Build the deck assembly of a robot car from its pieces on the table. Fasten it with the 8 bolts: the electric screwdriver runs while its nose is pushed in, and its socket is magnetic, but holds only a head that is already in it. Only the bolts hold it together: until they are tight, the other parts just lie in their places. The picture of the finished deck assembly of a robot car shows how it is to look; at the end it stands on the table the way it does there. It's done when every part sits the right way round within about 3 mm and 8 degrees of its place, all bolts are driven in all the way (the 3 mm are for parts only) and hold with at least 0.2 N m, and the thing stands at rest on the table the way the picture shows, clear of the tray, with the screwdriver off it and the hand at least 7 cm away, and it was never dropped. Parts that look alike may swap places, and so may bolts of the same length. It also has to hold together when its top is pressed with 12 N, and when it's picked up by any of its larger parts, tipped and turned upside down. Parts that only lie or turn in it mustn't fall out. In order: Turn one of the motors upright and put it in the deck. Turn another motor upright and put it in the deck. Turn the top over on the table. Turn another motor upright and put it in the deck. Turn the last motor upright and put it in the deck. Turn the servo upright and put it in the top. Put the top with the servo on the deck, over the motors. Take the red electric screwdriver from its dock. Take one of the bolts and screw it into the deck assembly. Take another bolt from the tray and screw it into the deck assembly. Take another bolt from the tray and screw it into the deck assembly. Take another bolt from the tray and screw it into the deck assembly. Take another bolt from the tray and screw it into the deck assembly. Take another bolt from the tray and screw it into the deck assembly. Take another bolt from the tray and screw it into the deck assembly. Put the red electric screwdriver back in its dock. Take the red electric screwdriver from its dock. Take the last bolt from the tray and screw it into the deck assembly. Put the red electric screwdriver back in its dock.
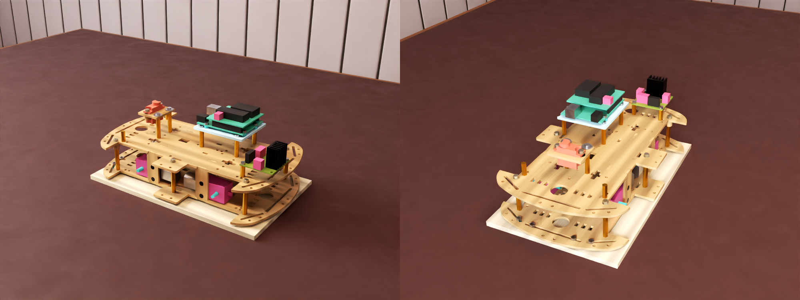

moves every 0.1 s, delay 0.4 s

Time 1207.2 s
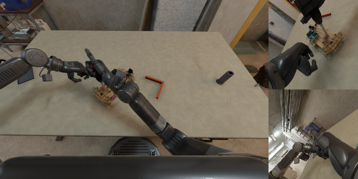C558 R445579327401492491492489599000t566595579i522533571m505528562r489527562l470556580e547626264 L428619341501600500413500450004t518467607i518439608m506456574r490460566l479461559e370564264 E500555

hold
hold
hold
hold
R501504500
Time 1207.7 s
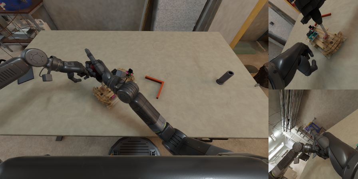C558 R445579328401492491492489599000t566595579i522533571m505528562r489527562l470556580e547626264 L428619341501600500413500450004t518467607i518439608m506456574r490460566l479461559e370564264 E500555

hold
hold
hold
hold
hold
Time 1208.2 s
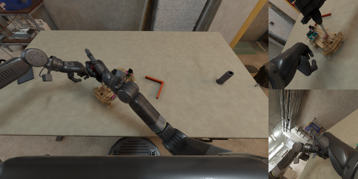C558 R445579328401492491492489599000t566595579i522533571m505528562r489527562l470556580e547626264 L428619341501600500413500450004t518467607i518439608m506456574r490460566l479461559e370564264 E500555

R501504501
hold
hold
hold
hold
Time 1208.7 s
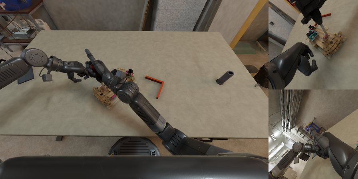C558 R445579328401492491492489599000t566595579i522533571m505528562r489527562l470556580e547626264 L428619341501600500413500450004t518467607i518439608m506456574r490460566l479461559e370564264 E500555

hold
hold
Ri500500498r500502497
Re481504478
R501503500
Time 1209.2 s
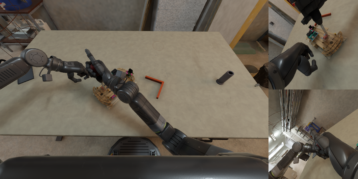C558 R445580328401492491492489599000t566595579i522533571m505528561r489527561l470556580e547626264 L428619341501600500413500450004t518467607i518439608m506456574r490460566l479461559e370564264 E500555

R502493499e491501493
R504476500e499496512
R504467501e499494518
R503469500
R501484499e497497509
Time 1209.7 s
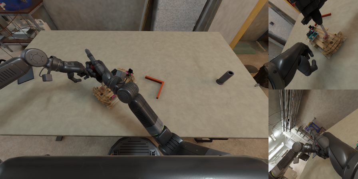C558 R445579328401492491492489599000t566595579i522533571m505528562r489527562l470556580e543626259 L428619341501600500413500450004t518467607i518439608m506456574r490460566l479461559e370564264 E500555

R501492499
hold
hold
hold
hold
